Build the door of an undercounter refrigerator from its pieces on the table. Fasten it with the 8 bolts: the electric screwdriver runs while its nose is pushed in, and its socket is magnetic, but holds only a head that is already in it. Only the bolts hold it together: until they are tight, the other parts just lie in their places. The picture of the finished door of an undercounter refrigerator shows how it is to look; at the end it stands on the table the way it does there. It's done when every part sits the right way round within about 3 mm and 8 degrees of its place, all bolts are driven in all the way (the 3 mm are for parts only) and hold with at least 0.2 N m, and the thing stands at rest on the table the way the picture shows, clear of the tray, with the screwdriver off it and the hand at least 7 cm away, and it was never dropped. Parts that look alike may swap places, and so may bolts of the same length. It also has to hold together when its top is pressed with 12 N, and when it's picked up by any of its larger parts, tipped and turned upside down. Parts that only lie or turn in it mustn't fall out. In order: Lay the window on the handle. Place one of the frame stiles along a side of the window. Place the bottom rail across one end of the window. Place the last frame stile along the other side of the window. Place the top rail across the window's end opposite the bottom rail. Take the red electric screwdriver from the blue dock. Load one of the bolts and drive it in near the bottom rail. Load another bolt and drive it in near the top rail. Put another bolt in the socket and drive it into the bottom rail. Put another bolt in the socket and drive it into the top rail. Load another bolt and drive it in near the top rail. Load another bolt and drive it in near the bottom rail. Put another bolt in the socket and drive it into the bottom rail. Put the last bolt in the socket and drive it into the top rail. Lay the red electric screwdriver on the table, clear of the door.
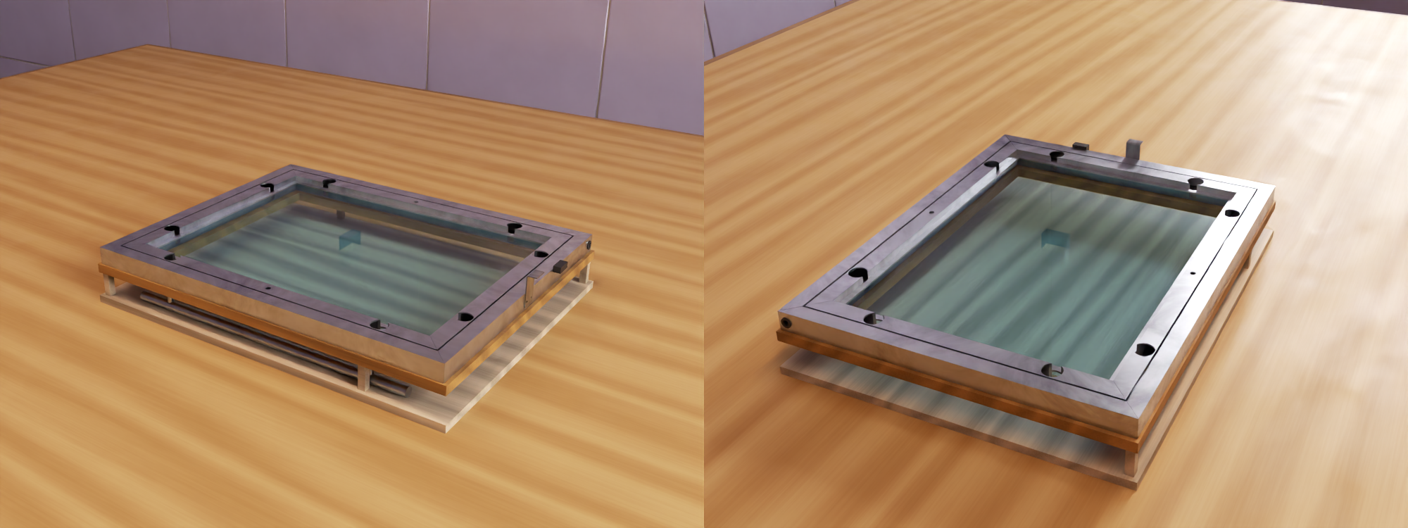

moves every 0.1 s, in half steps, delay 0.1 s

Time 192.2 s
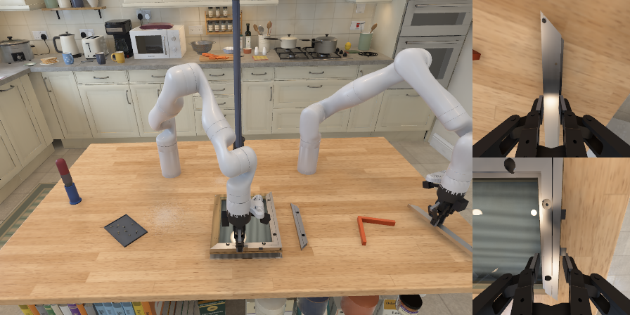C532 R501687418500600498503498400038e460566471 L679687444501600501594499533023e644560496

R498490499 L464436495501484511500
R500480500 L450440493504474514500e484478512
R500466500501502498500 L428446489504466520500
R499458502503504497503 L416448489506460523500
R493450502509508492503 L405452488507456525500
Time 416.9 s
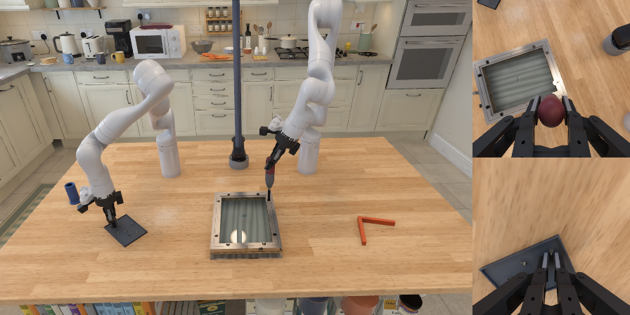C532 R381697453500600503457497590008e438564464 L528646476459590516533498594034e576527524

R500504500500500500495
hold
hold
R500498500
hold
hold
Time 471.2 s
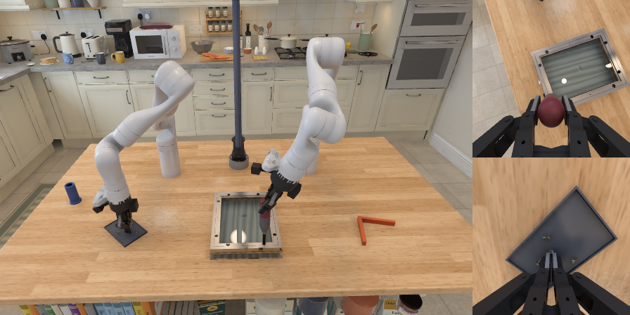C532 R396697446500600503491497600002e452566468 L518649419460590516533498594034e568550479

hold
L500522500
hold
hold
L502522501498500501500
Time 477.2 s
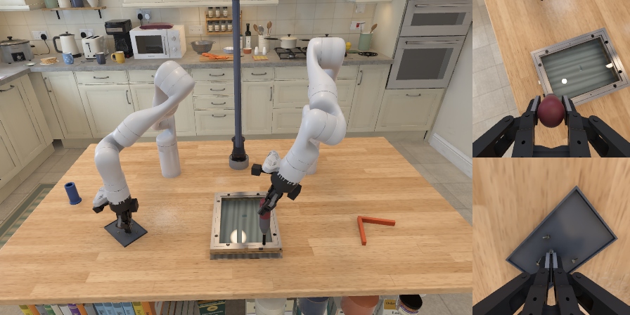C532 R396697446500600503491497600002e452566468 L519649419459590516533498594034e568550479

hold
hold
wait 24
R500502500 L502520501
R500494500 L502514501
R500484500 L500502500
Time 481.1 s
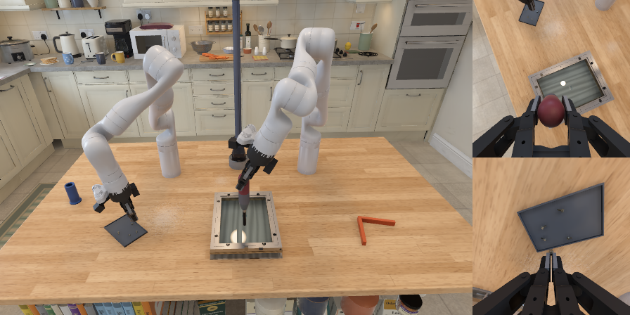C532 R405684448516598513437499577002e441556473 L498633434461590519541499591034e560544490

R533496510498442472500 L414482558500510500500
R533496510497442470500 L413484559500510500500
R533496510495442469500e458506485 L413486559499510502500
R533496510495444469500 L413488561499510502500
R533498510493446467500 L415492560500508500500
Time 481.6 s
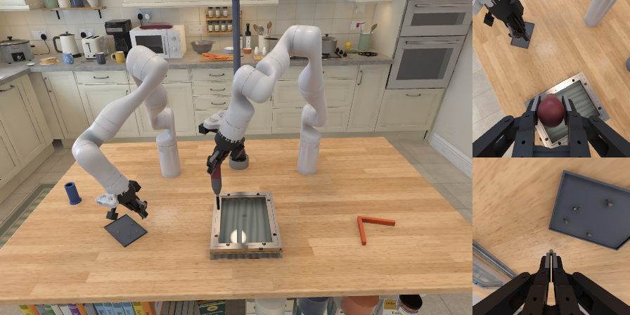C532 R414683451530592524408521533002e430556470 L475629449463590522549499587034e550544496

R529498509490448466500 L416492556500508500500
R528498511488448465500 L422498550500508500500
R531498509486448464500e445508490 L432504544499508502500
R530498511484450462500 L447512536501506502500
R531498509484454462500e441514488 L463516526501504502500
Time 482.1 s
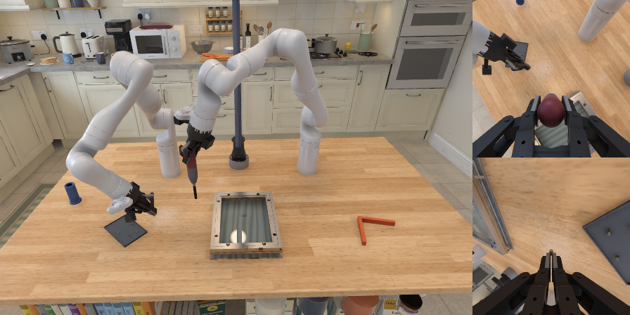C532 R422682453544584533415551485002e417558467 L455629463465590525555499583034e540547498

R531500509482454461500e430514491 L479520513500502500500
R531500509479454458500 L492520506
R530500511477456458500e421524493 L498518501
R531500509478458456500 L501512498
R531500507475460457500
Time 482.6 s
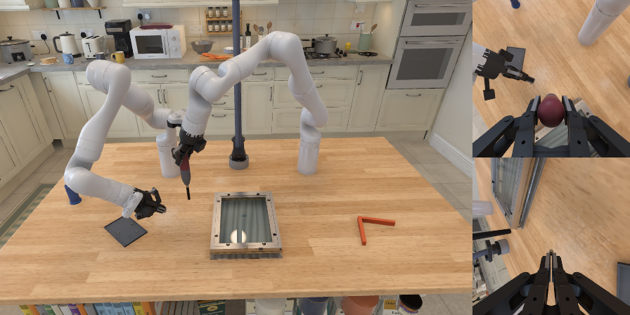C532 R430682456558571540453569444002e399564465 L451635466465590525556499583034e537549498

R531500509476462455500
R529500509474464455500 L502498499
R529502509472466454500
R531500507471466451500
R533502510469468451500
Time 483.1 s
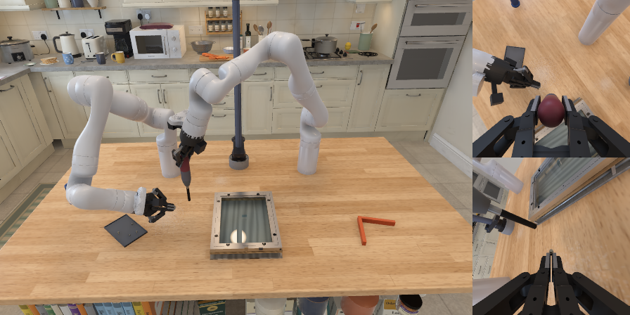C532 R438682459569556546505560420002e387574461 L452635465465590525556499583034e538549498

R531504509469472451500
R531504509469474451500
R531504509469476451500
R529504509469478451500
R525506508471482458500
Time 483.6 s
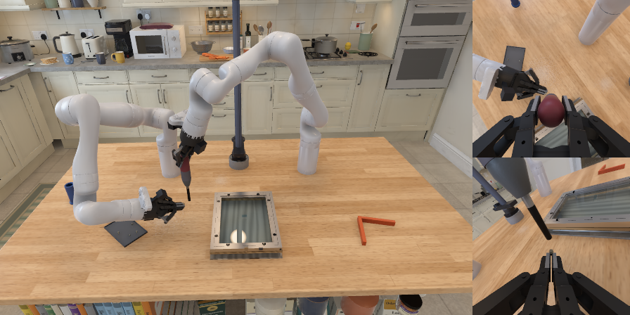C532 R446682461578537552546523414002e375589457 L452635465465590525556499583034e538549498

R521506506477486466500
R513506504484492476500
R507506504492494485500
R504504501496498493500
R502500501 L500498500
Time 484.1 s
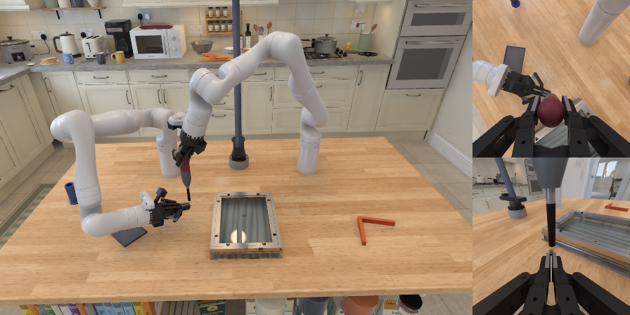C532 R449684463580526554557497418002e371598456 L452635465465590525556499583034e538549498

hold
R500498500
hold
hold
hold
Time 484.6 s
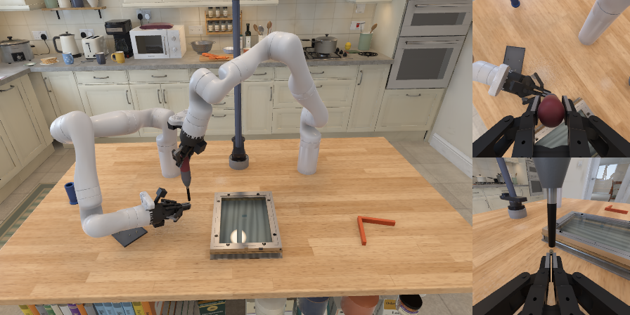C532 R450684463580526554556497418002e371598456 L451635465465590525556499583034e538549498

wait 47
R500500500506500502500
R500496500516500503500
R502494501528502504500
R502492501538502507500e523530478
R502492501536502507500
R502494501522500504500
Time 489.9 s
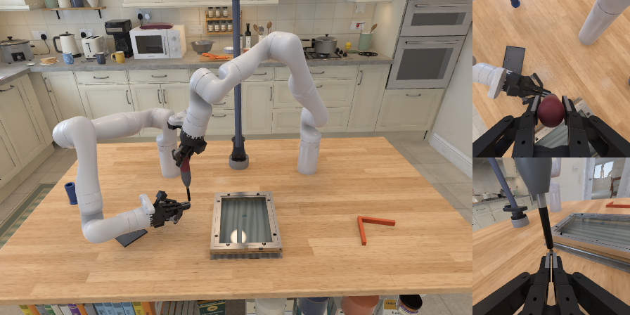C532 R450682463580517558555517418002e375603452 L451635465465590525556499583034e538549498

R499496502
R502494501 L500498500
R499494502
R497494503
R497496503499502498500 L500502500500498500500
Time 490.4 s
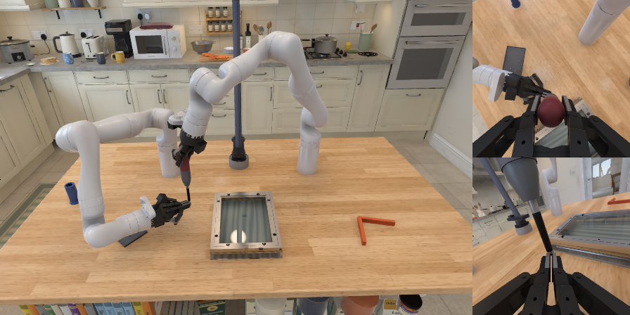C532 R450681463580515559555523420002e375603452 L451635465465590525556499583034e538549498

R498498501492506493500 L500502500500492500500
R499498502486512490500 L502502499501482498500
R499498502486520490500 L501502498501470498500
R500498500490524493500 L501502498499464498500
R499498502495526496500 L500502500499462498500
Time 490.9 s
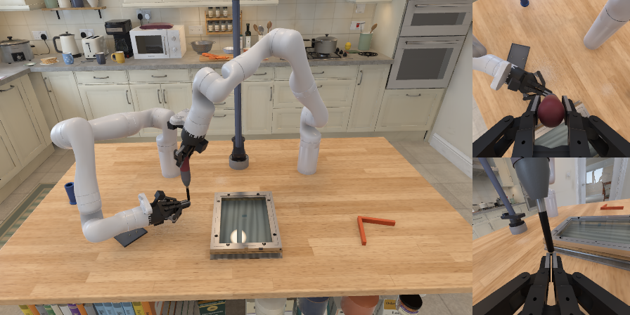C532 R449682464586514548547513412002e366602458 L451635465460589520542499591034e540544503

R499498502498526499500 L500500500499460498500
R499498502498528499500 L500500500499460498500
R499498502496526499500 L500498500499460498500
R498498501498526499500 L498498499499462498500
R498498501498524499500 L499498498499464498500
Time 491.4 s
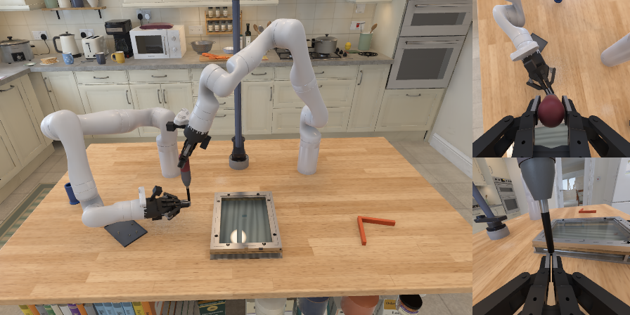C532 R450682465595515526525509404002e354599467 L451635465456590504507499600034e542539513

R499498502498522499500e469496528 L500498500499468498500
R500498500494512498500
R499500498490498497500 L502500501500504500500
R499500496489486497500 L500500500500520500500
R501500496487480496500 L502500499502528499500
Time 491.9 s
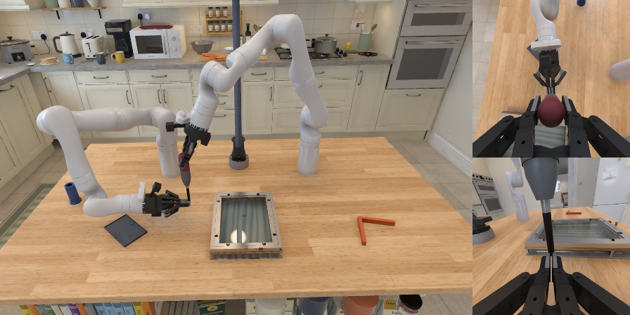C532 R450681464598514516516504401002e351599470 L451635465456590497494500600034e542538516

R501498496489486497500 L502500501501522498500
R499498498494498498500 L502500499502504501500
R498496501498506499500 L502500501502492499500
R499496502 L500500500501492498500
hold
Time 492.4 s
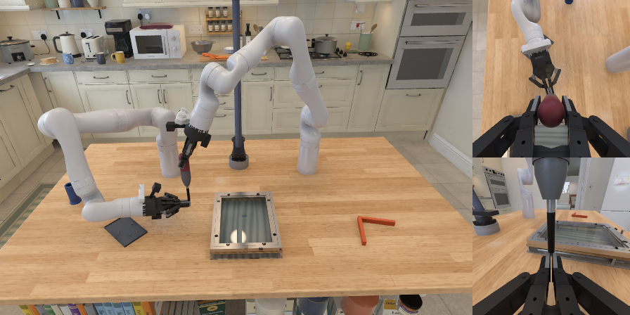C532 R450681464597515520521497402002e351599469 L451635465456590502502499600034e542539514

hold
R500498500
hold
hold
hold
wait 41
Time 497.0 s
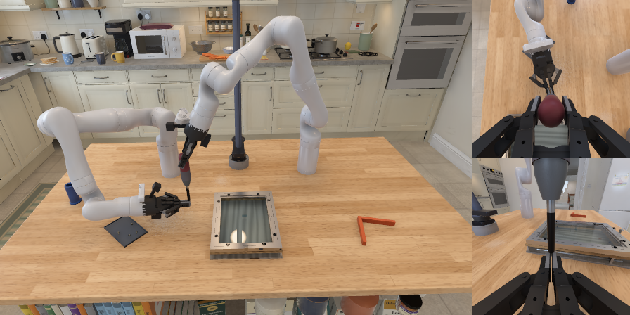C532 R450681464597515520521497402002e352599469 L451635465456590501501499600034e542539514

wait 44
L500500500
R500500500500500500514 L500498500
R500500500500500500508
hold
hold
hold
hold
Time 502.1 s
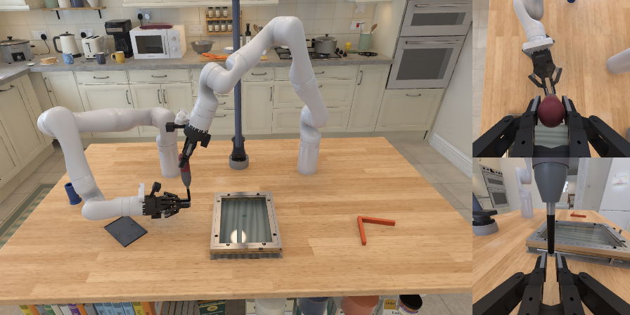C532 R450681464597515520521497402014e352599469 L451635465457590501501499600034e541539514

hold
R494502498 L500492500
R487502496 L502484501
R473500494501500504500 L509474505499502502500
R463498491502502509495 L520470510500506500500
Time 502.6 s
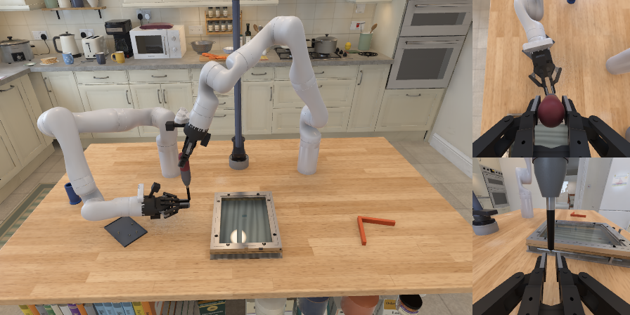C532 R448681464597515520521497402014e351598470 L451633465456590501501499600034e543538515

R451498483501508517500 L539474522500510500500
R443498481502512528500 L555478531500514500500
R439494475505516539500e533392535 L573490541500518500500
R439494473506518548500 L586502547500522500500
R438496471506520556500 L591518551502522499500
